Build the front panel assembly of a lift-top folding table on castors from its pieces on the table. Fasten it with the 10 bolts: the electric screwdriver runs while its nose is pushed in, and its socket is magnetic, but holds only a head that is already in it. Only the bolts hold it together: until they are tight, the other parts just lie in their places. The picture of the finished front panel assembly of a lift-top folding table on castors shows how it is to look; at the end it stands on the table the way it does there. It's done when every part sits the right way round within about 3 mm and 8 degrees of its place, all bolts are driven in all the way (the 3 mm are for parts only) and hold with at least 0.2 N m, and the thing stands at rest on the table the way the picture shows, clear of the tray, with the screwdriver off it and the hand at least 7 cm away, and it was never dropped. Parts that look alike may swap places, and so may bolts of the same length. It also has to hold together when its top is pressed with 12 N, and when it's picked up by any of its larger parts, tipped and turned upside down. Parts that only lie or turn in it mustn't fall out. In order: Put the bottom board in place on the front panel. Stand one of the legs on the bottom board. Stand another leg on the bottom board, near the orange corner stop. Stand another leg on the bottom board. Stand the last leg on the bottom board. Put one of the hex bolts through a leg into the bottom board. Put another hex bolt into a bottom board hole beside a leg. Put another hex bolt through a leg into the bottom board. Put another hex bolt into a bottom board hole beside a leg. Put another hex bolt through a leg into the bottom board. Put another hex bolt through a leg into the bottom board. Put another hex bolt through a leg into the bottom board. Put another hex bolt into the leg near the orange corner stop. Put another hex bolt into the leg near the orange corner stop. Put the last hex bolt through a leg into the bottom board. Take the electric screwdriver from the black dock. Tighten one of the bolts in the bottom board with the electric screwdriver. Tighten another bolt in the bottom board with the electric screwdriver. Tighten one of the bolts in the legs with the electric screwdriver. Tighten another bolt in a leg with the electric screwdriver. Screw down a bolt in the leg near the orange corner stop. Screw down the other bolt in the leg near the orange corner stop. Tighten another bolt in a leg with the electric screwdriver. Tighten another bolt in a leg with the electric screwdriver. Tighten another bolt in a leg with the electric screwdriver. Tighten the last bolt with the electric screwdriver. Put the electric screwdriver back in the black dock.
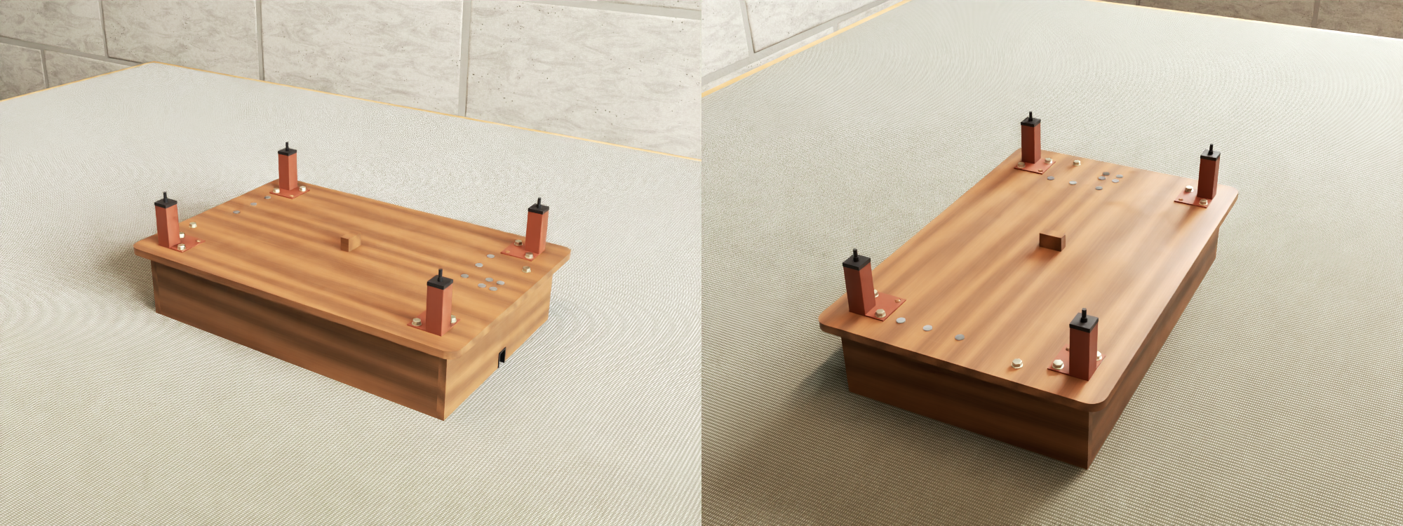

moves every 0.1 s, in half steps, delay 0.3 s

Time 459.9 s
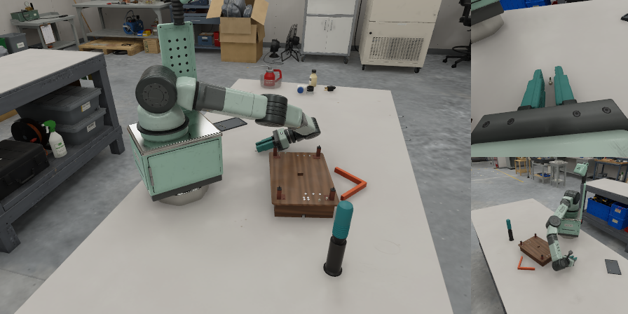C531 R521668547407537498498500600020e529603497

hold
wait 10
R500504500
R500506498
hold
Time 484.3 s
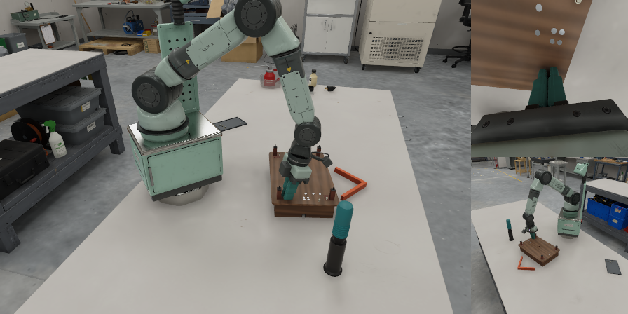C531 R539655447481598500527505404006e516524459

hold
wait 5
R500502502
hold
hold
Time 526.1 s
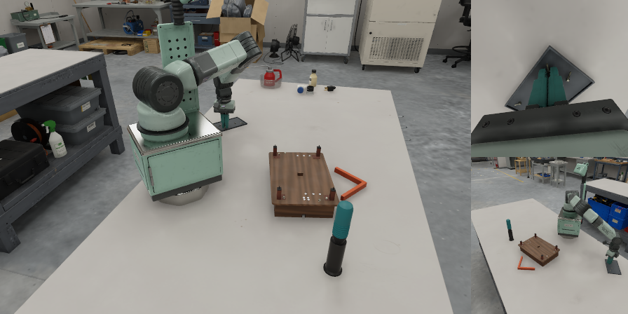C531 R485671605501600500401501517006e508565543

R538466443500540500500
R551486425500552502500
R556502418500556502500
R558506416500560500500
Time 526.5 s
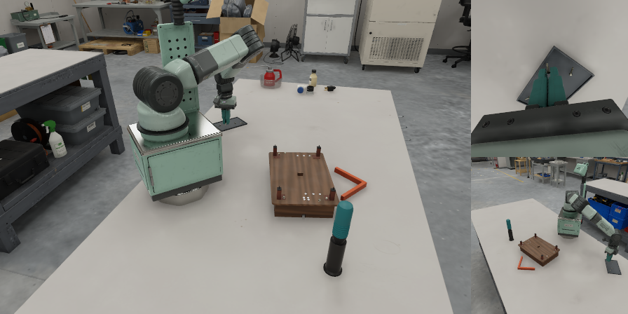C531 R489662600501600501405501530006e512555535

R559506414500560500500
R559504412500560500500
R559504414500560500500
R556504418500558502500
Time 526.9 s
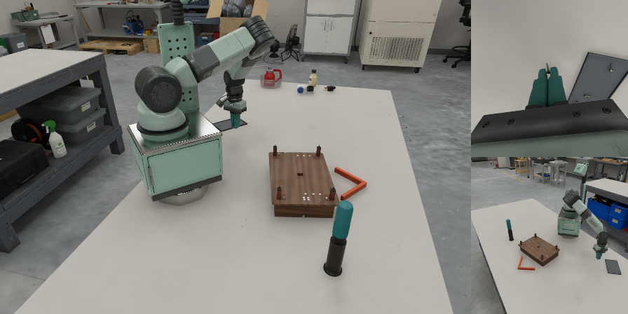C531 R501662581501600501427500568006e519548521

R553504422498554502500
R548504429498550500500e507478455
R541508436500544500500
R537514447500536500500
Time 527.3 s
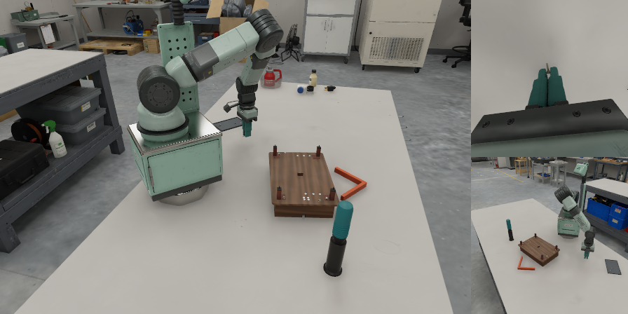C531 R514663562500600501464500593006e523543508

R526522462500526500500
R515530480500514500500
R508530489498508498500
R503524494
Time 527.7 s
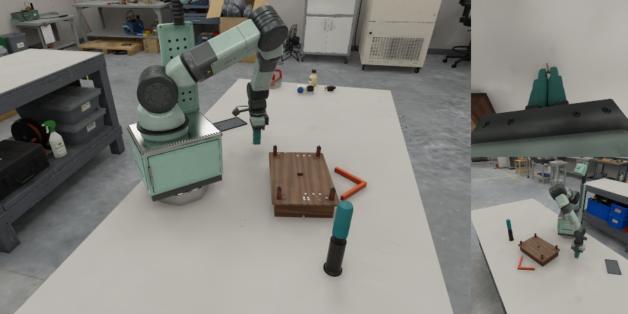C531 R522666549500600500494500600006e525542501

R500516498500500500500
hold
R500502500
hold
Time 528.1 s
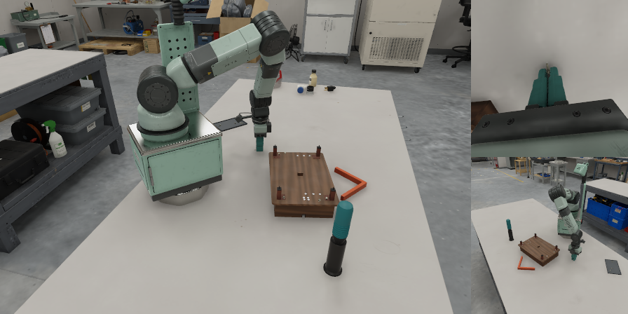C531 R524672547501600500500500600006e526545502

hold
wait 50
R500502500500500500514
hold
hold
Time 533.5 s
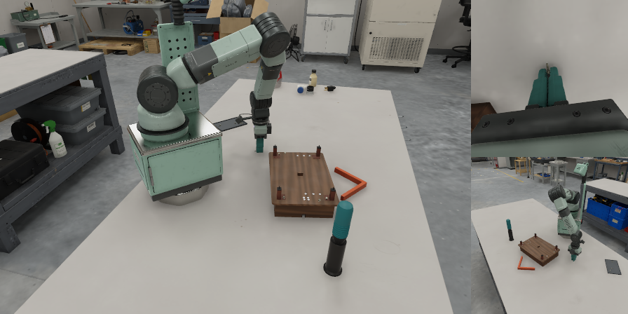C531 R524672547500600500500500600006e526545502

hold
R500496500
R500480500
R500462502500500502500
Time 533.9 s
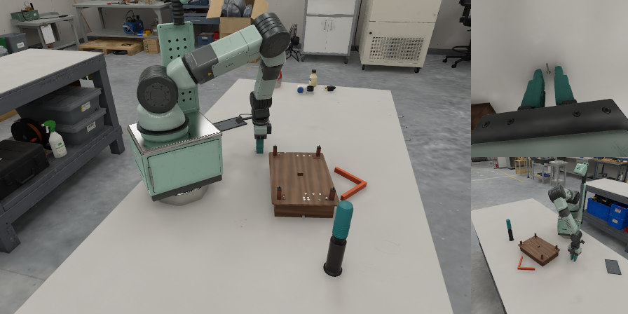C531 R524672547500600500500500600020e526545502

R500446502500500512500
R496444499500500526500
R494466499499500540500
R492492501500500553500
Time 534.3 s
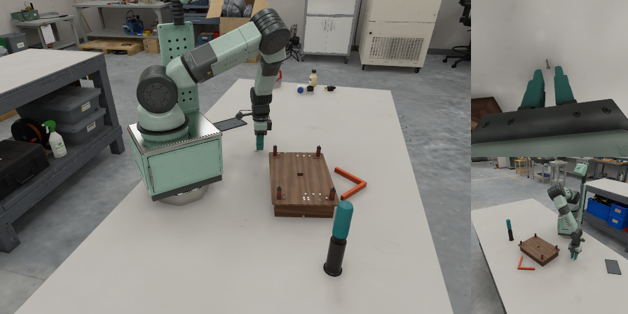C531 R524664547497600500500500600020e526541497

R491502503499500557500
R493504503499498555500
R494502501501498557500
R494500501499500557500
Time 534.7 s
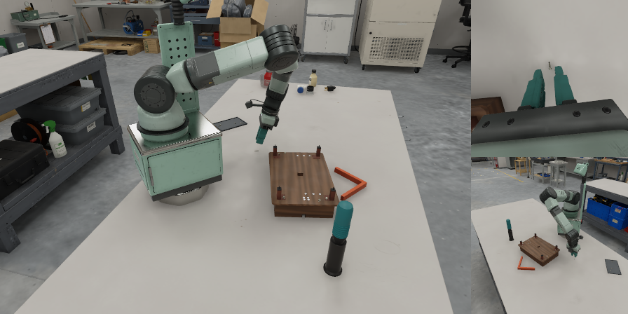C531 R522660547467594500500500600020e531551485

R494500501499500555500
R496500501499500555500e496606522
R498498500498500550500
R498504500497498544500
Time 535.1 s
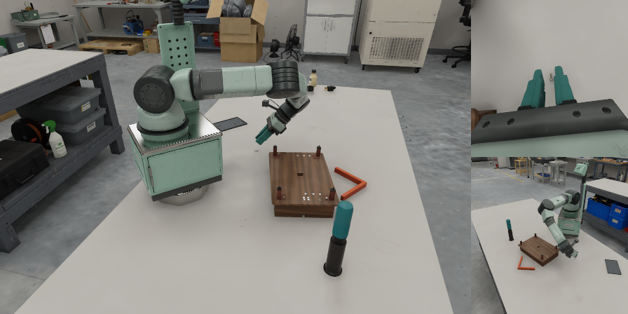C531 R521660547427569499499500600020e535578484

R498522502499498532500
R498538502498500522500
R498536500
R498528498
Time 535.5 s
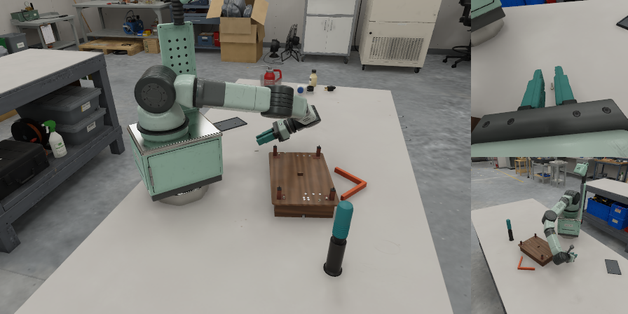C531 R521661547409541499498500600020e532597492

R500516498500500500500
R500510500
hold
hold
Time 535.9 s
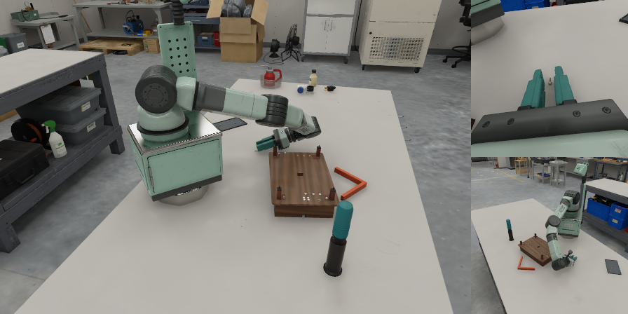C531 R521667547407536499499500600020e529604496

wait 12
R498502498
R494504497
R494506497
R496504497
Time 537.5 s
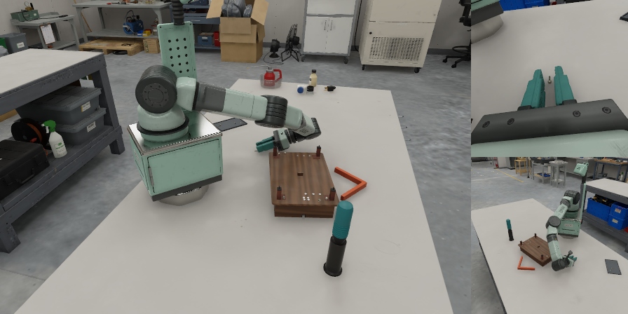C531 R521668547407537499499500600020e529604496

R498504498
hold
R500500500
hold
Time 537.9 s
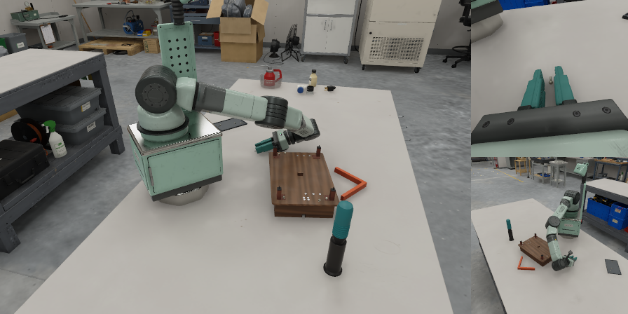C531 R520669547407537499499500600020e529605495

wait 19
R502498500
hold
R500500500
R500502500
R500504500
hold
R500500500
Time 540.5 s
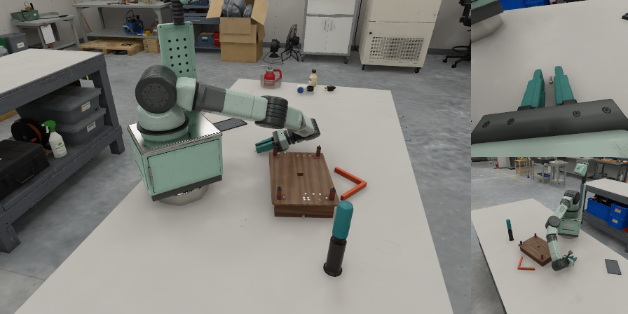C531 R520669547407537499499500600020e529605495

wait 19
R500500500500500500480
hold
hold
hold
hold
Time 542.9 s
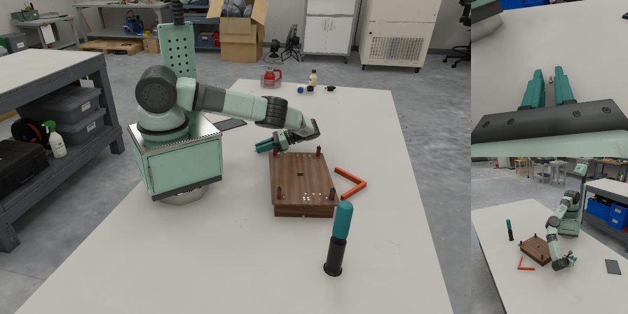C531 R520669547407537499499500600020e529605495

hold
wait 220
R500496500
R500482498500502498500
R501464496499504492500
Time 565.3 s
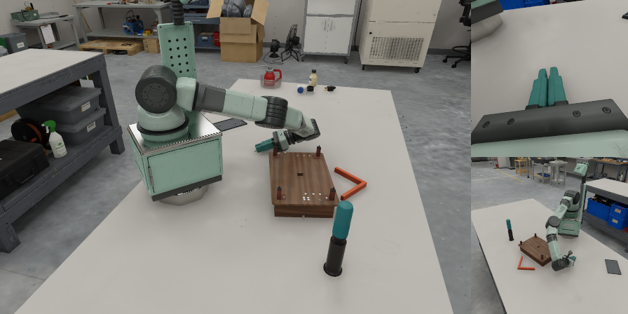C531 R520669547407537499499500600006e529605495

R500450488500512478500
R499444480498520463500e525412384
R501452472496524453500
R501464470494526448500
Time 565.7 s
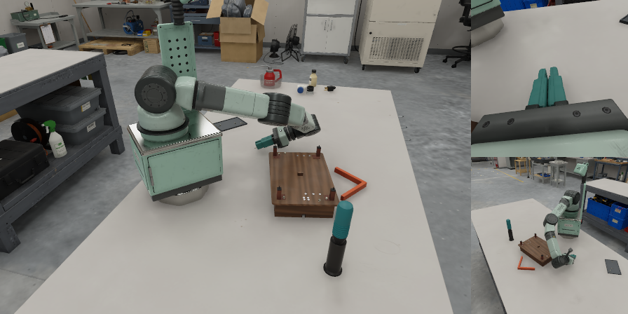C531 R520663546409542501501501600006e531600491

R502472466493528446500
R502478464489530445500
R503480456484530447500
R504480448482530446500
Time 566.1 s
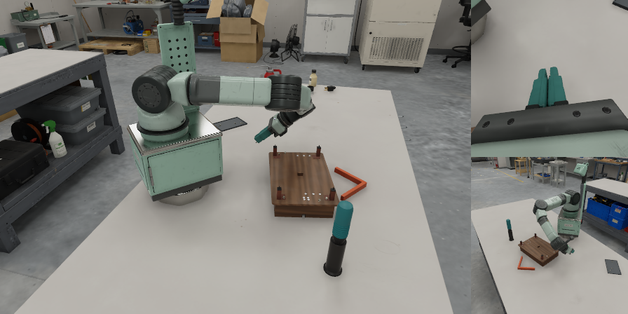C531 R520654540431571513520501598006e534578467

R506482438478532448500
R506482426476536449500
R507484408473540455500e425350575
R507486396474540461500
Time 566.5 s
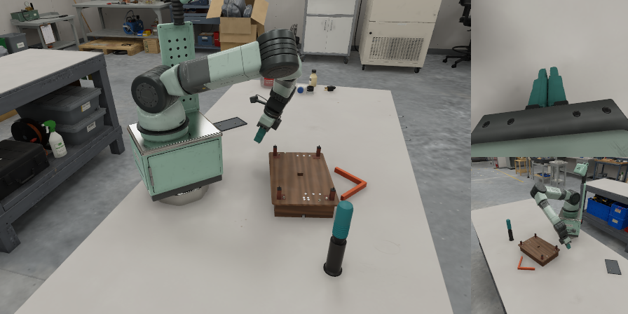C531 R521649528475596513545500589006e525540459

R508486390477538470500
R508488390481536479500
R510490390486532486500
R512490390491528490500
